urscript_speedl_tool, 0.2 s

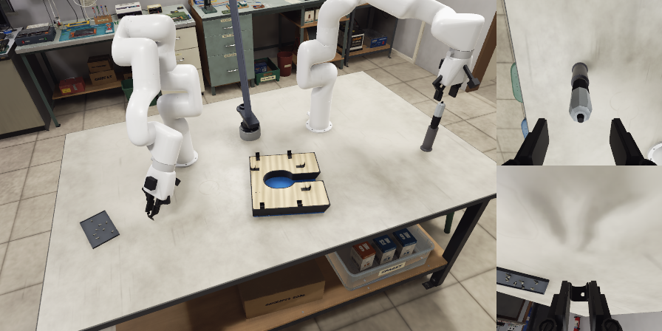R -381 850 817, -36 86 -37, 84 12 -53, 19. L 719 658 1169, 0 100 0, -95 0 -33, 62. Camera 923, -4 64 77, 100 6 0

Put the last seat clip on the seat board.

speedl(in_tool([-0.012, 0.045, -0.109, 0.42, 0.35, -0.35]), a=5) # right
rq_move(228) # right
speedl(in_tool([0.000, 0.000, 0.000, 0.00, 0.00, 0.00]), a=5) # left
rq_move(77) # left
